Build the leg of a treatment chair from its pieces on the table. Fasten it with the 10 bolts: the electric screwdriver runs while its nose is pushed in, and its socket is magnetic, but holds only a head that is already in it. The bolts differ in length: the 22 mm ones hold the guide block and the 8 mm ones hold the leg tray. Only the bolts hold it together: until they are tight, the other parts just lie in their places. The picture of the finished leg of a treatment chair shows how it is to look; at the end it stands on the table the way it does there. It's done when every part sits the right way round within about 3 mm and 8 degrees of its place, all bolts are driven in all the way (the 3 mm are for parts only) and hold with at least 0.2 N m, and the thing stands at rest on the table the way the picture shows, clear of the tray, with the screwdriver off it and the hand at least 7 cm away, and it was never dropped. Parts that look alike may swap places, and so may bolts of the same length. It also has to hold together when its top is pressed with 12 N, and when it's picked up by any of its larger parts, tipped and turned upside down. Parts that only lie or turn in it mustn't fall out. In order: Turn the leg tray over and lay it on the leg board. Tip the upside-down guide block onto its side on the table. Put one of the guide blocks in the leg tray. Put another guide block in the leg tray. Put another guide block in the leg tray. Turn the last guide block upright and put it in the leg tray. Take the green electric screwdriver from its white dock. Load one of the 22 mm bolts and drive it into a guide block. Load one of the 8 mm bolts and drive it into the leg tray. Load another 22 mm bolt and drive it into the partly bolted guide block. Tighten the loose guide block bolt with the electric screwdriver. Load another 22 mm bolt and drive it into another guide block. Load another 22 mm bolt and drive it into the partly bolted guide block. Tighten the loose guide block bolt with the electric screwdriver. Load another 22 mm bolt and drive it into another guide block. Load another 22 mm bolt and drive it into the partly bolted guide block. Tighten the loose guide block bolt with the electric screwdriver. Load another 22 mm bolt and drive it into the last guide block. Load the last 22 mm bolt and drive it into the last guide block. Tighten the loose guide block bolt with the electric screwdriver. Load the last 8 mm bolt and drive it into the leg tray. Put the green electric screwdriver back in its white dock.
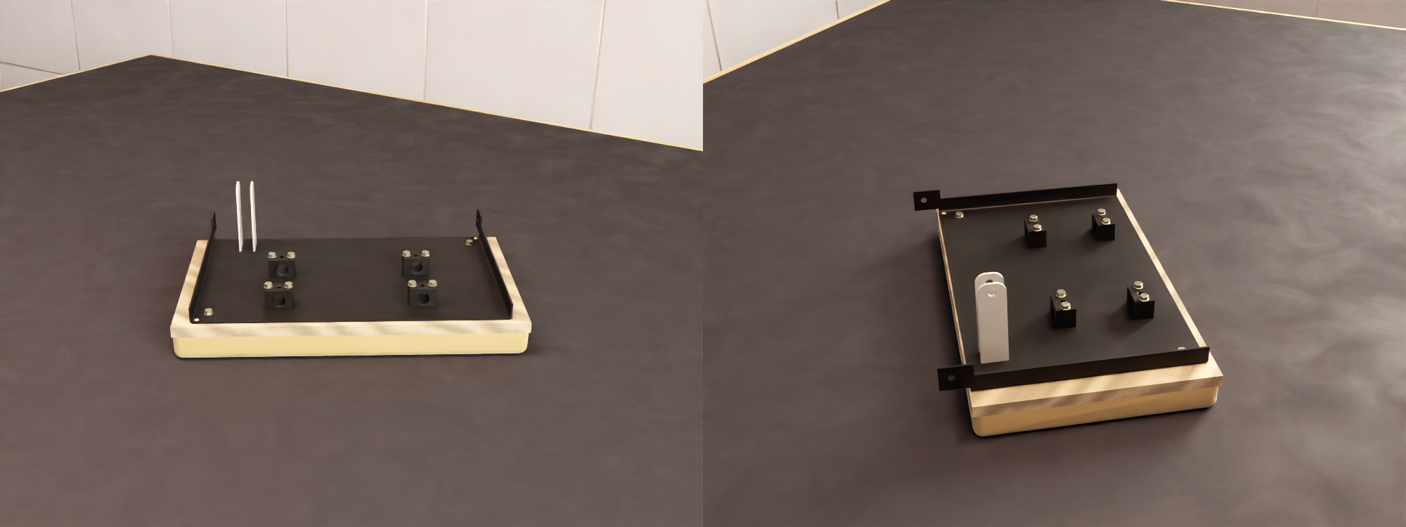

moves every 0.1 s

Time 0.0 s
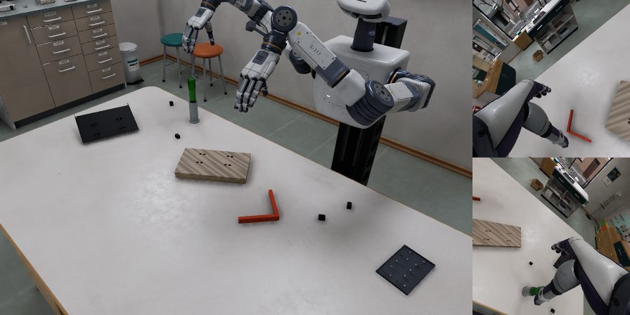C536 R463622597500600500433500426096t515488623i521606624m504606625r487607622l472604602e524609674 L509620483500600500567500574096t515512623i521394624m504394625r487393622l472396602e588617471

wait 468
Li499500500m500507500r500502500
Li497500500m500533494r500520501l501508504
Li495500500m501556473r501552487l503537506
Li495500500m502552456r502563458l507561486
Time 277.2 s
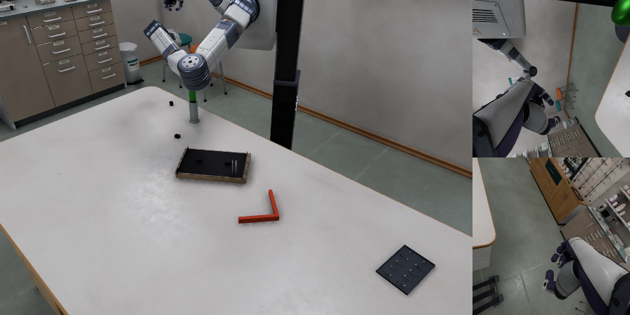C536 R411631763500600500400500504009t517530606i518565608m506544574r490540566l479539559e491640783 L420644650456564563418500443015t515474624i515432625m506456574r490460566l479461559e461624540

hold
hold
hold
hold
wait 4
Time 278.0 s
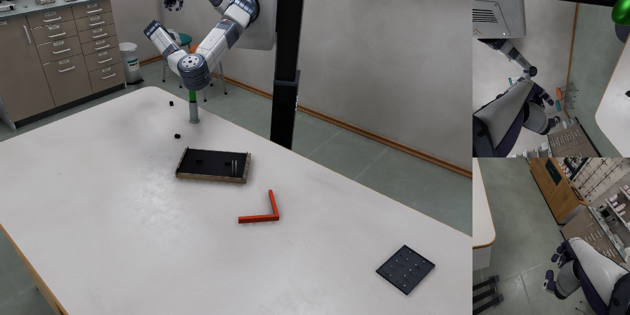C536 R411631763500600500400500504009t517530606i518565608m506544574r490540566l479539559e491640783 L419644650456564563418500443015t515474624i515432625m506456574r490460566l479461559e461624540

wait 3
L500505500
L500514500
L500527500
L500540499
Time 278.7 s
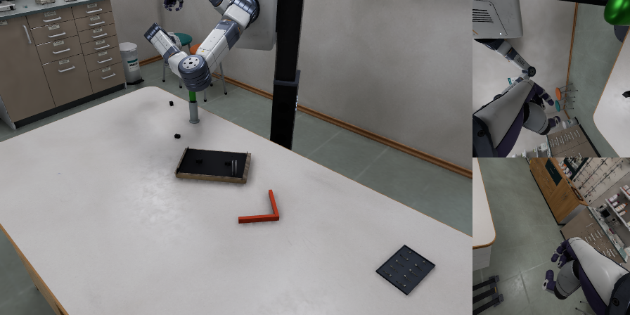C536 R411631763500600500400500504009t517530606i518565608m506544574r490540566l479539559e491640783 L419649650456564563418500443015t515474624i515432625m506456574r490460566l479461559e462626540

L500548499
L500552499
L500553500
L501553500e507518507
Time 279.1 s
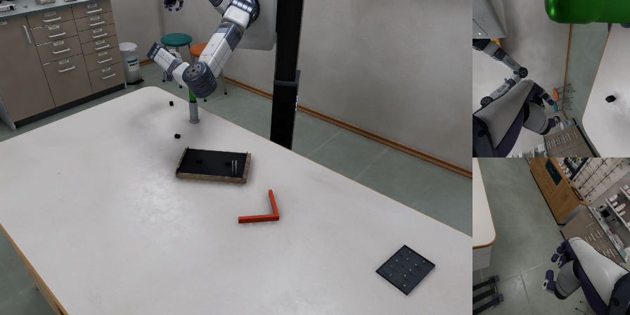C536 R411631763500600500400500504009t517530606i518565608m506544574r490540566l479539559e491640783 L419666650456564563418500443015t515474624i515432625m506456574r490460566l479461559e466633542

L500551500
L500551499
L500548500
L500543500
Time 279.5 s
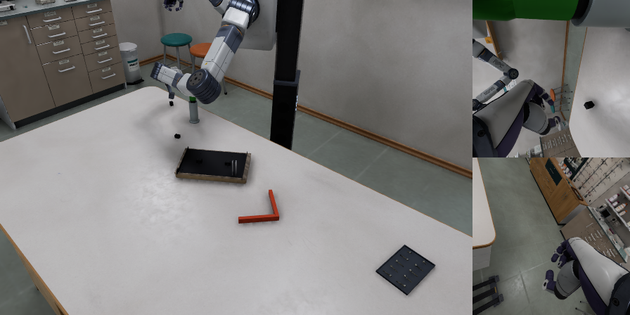C536 R411631763500600500400500504009t517530606i518565608m506544574r490540566l479539559e491640783 L419688650456564563418500443015t515474624i515432625m506456574r490460566l479461559e469641546

L500538500
L500534500
L501528500
L501522500
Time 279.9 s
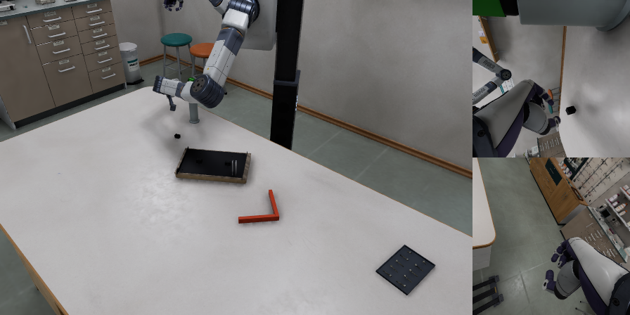C536 R411631763500600500400500504009t517530606i518565608m506544574r490540566l479539559e491640783 L419701650456564563418500443015t515474624i515432625m506456574r490460566l479461559e471647550

L500514500
hold
L500501500
hold
hold
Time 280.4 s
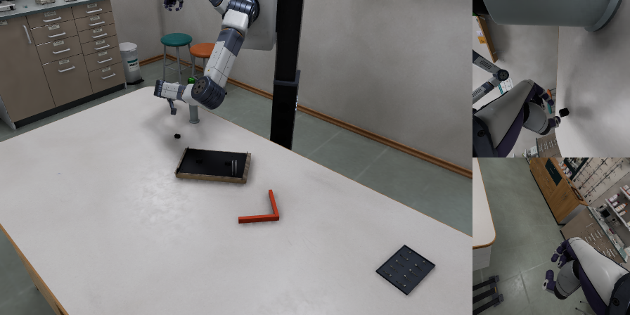C536 R411631763500600500400500504009t517530606i518565608m506544574r490540566l479539559e491640783 L419706650456564563418500443015t515474624i515432625m506456574r490460566l479461559e471649551

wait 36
L499502501
L498504502
L496507503500499500500e495502505
L494510504
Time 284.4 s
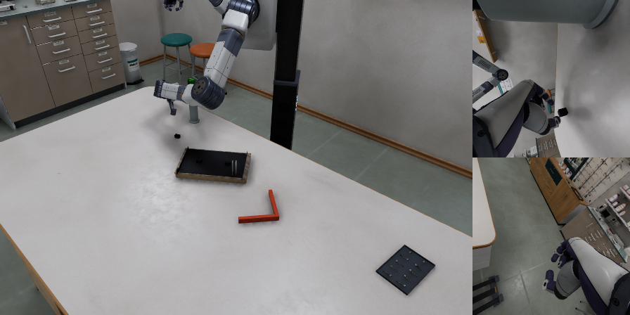C536 R411631763500600500400500504009t517530606i518565608m506544574r490540566l479539559e491640783 L419707650456564563418500443015t515474624i515432625m506456574r490460566l479461559e471650552

L494510505
L495509506t500499500
L496506505t500494499i500504499m500500499
L497505503t501490498i501509498m500500497r500500497l500500498
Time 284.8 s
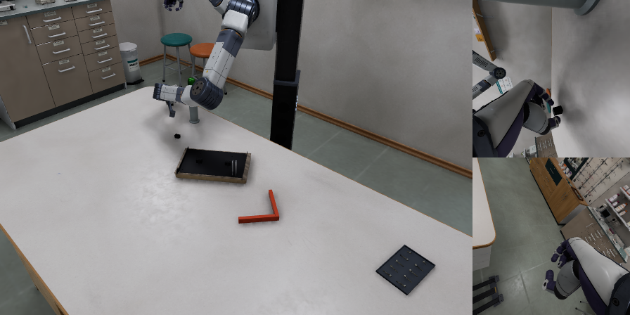C536 R411631763500600500400500504009t517530606i518565608m506544574r490540566l479539559e491640783 L417710652456564563418500442014t515473624i515432625m506456574r490460566l479461559e469652555

Lt501489497i501511497l501500497
Lt501492498m500500497r500500497
Lt500507502i499495502m500500502r500500502l500500502
Lt500504501i500496501
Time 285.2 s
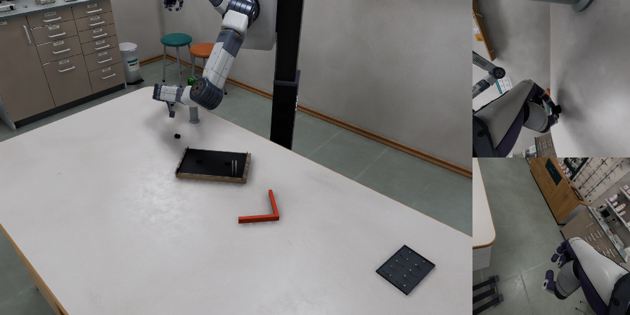C536 R411631763500600500400500504009t517530606i518565608m506544574r490540566l479539559e491640783 L416711653456564563418500442002t516465622i516440623m506456571r490460563l479461557e469652555

Lt500499500i500501500m500500501r500499501l500500501
Lt500490497i501510497m500500497r500500497l501500497
Lr500500497l501500497
Lm500500497r500500497l501500497
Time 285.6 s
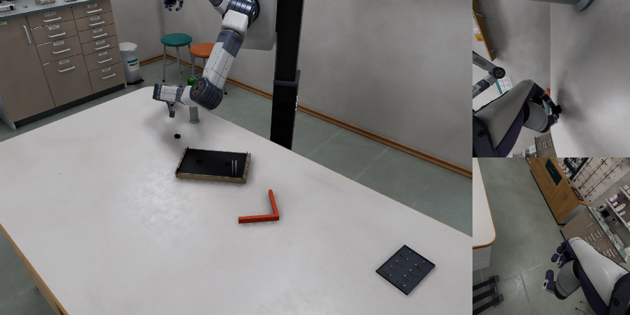C536 R411631763500600500400500504009t517530606i518565608m506544574r490540566l479539559e491640783 L416711653456564563418500442002t515465623i516440624m506457571r490460563l479461557e469652555

Lt501494499m500500497r500500497l500500498
Lm500500497l500500498
Lm500500497r500500497l500500498
Lt501493498i501506499m500500497r500499497l500499498
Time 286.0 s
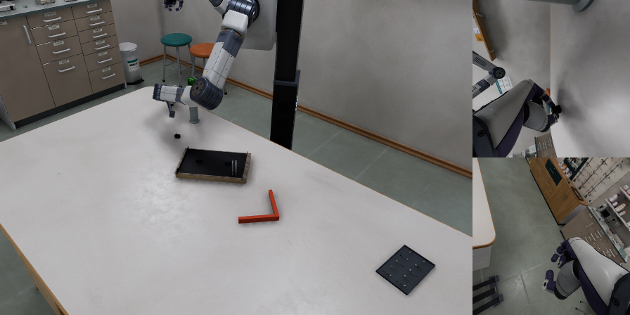C536 R411631763500600500400500504009t517530606i518565608m506544574r490540566l479539559e491640783 L416711653456564563418500442002t515465623i516440624m506456567r490460560l479461555e469652555

Lm500500497l500499498
Li501507498l500499498
Lt501492498i501508498m500499498r499499499
Lr499499499l500499499
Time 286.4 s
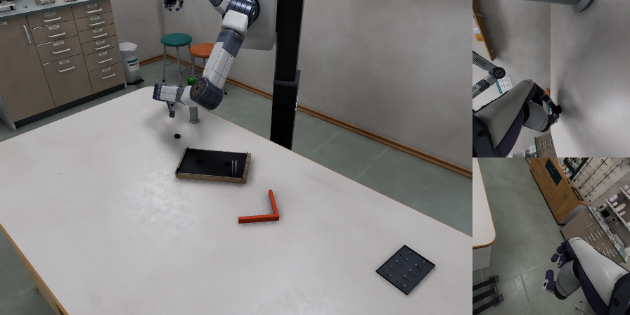C536 R411631763500600500400500504009t517530606i518565608m506544574r490540566l479539559e491640783 L416711653456564563418500442002t516465623i516440624m506456564r490459557l479460552e469652555

hold
Lm500499499r500499499l500499499
Lt500491497i501509497
Lr500498499
L500498500
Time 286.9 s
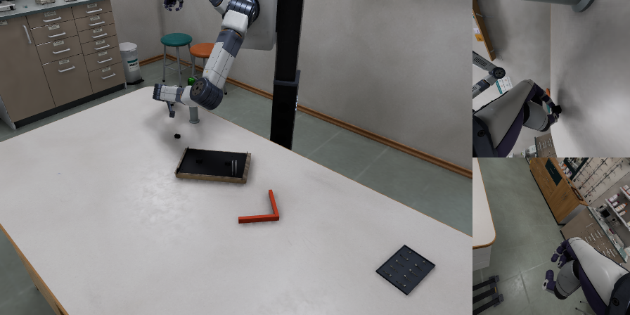C536 R411631763500600500400500504009t517530606i518565608m506544574r490540566l479539559e491640783 L416711653456564563418500442002t515464623i516441625m506455562r490458556l478458551e469652555

L500495500t501491498
L500488500
L500481500
L500473500
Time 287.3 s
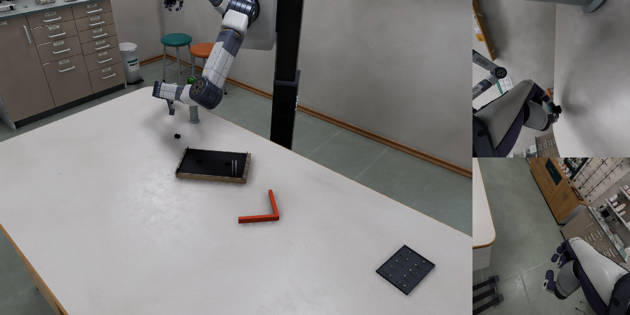C536 R411631763500600500400500504009t517530606i518565608m506544574r490540566l479539559e491640783 L416707653456564563418500442002t515464624i516440625m506455562r490457556l478458551e469650554

L500467500
L500468500
L500474500
L500485500
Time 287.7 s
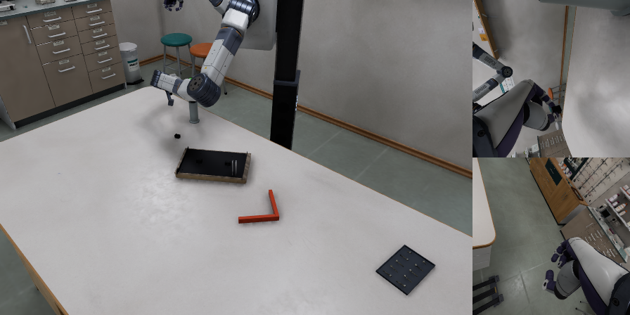C536 R411631763500600500400500504009t517530606i518565608m506544574r490540566l479539559e491640783 L416695653456564563418500442002t515464624i516440625m506455562r490457556l478458551e467646550

hold
hold
L500500500
Lt502491497
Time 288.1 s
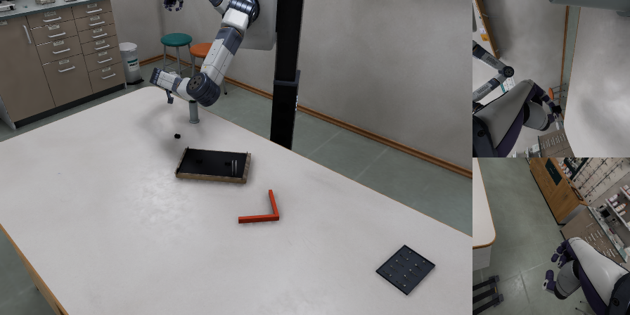C536 R411631763500600500400500504009t517530606i518565608m506544574r490540566l479539559e491640783 L416694653456564563418500442002t515464624i516440625m506455562r490457556l478458551e467645550

hold
hold
hold
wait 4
Lt500491497
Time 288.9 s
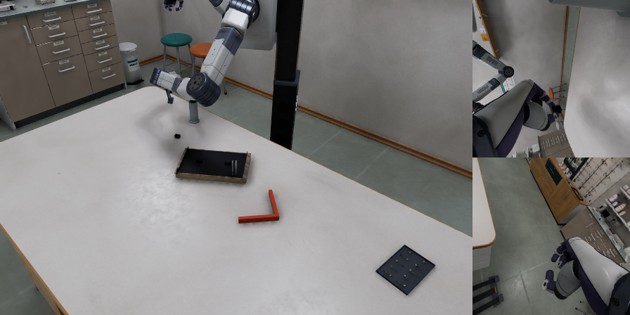C536 R411631763500600500400500504009t517530606i518565608m506544574r490540566l479539559e491640783 L416694653456564563418500442002t516464624i516440625m506455562r490457556l478458551e467645550

hold
hold
hold
hold
hold
Lt501491497
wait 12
L500500499
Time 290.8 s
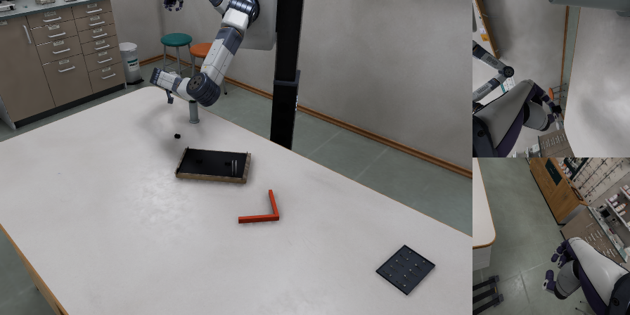C536 R411631763500600500400500504009t517530606i518565608m506544574r490540566l479539559e491640783 L416694653456564563418500442002t515464624i516440625m506455562r490457556l478458551e467645550

L501498494498499496500
L503497487494497492500
L504494478489494486500
L506493470485492480500
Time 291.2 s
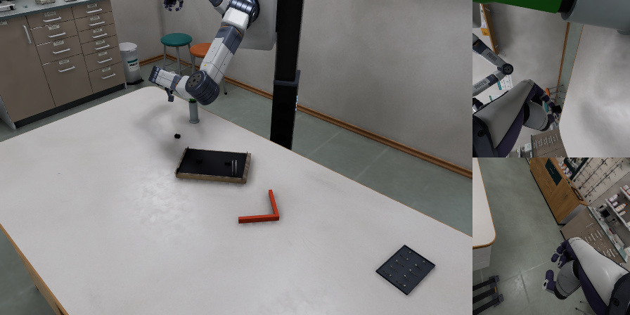C536 R411631763500600500400500504009t517530606i518565608m506544574r490540566l479539559e491640783 L418693648460572556421503439002t515464624i516440625m506455562r490457556l478458551e466642547

L507491465483491477500t502491497
L508492465483491476500e491475489
L507492465483491476500
L506492464482490475500
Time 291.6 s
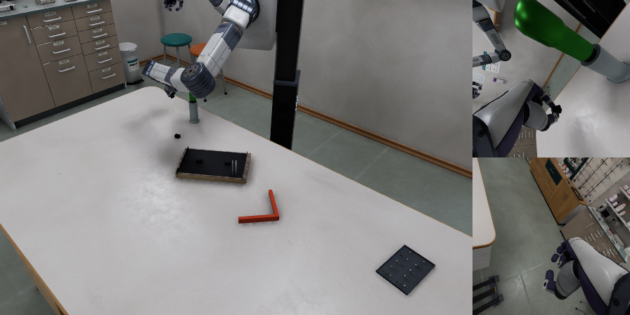C536 R411631763500600500400500504009t517530606i518565608m506544574r490540566l479539559e491640783 L421690633481592533431512428002t516464624i516440625m506455562r490457556l478458551e463632543

L505493464482490475500
L505494463482491476500t500491497
L506494463482491476500
L506494463482491476500
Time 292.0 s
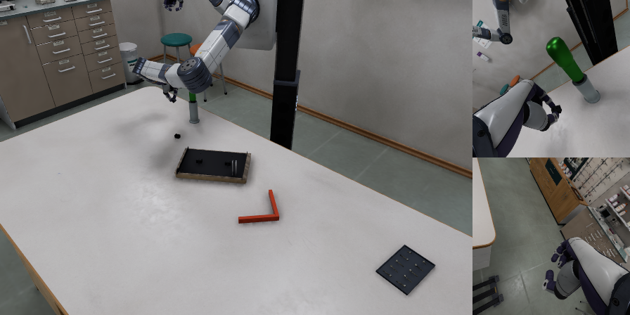C536 R411631763500600500400500504009t517530606i518565608m506544574r490540566l479539559e491640783 L424688618510599509446513417002t515464624i516440625m506455562r490457556l478458551e461627542

L506495464482491476500
L506496464482491476500
L506496464482491476500
L506497463482491476500
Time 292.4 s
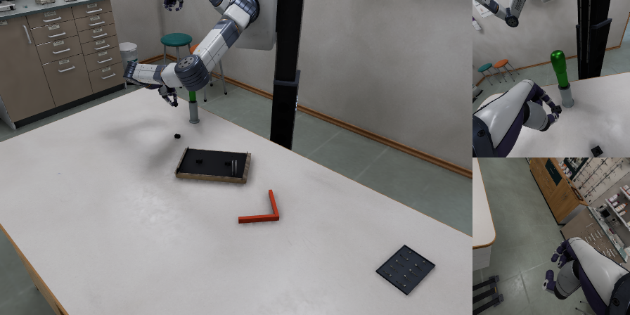C536 R411631763500600500400500504009t517530606i518565608m506544574r490540566l479539559e491640783 L428686603541591490460507409002t515464624i516440625m506455562r490457556l478458551e459626542

L506498468484492479500
L504498476488494484500
L502499486493497491500
hold
